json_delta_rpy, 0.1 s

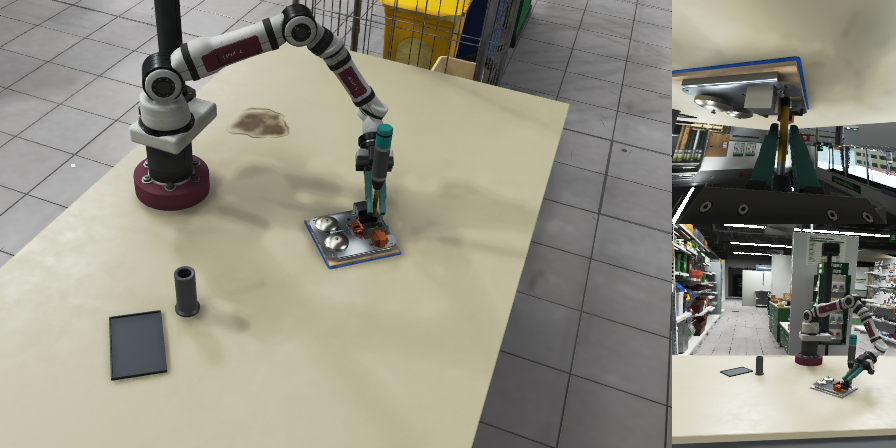R 475 65 820, 36 -79 -50, 91 42 0, 16. Camera 786 -1160 1820, -24 73 -64, 93 36 7

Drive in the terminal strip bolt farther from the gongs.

{"arm": {"position": {"x": -1.2, "y": -0.2, "z": 0.0}, "rotation": {"roll": 0.0, "pitch": 0.0, "yaw": -3.8}}}
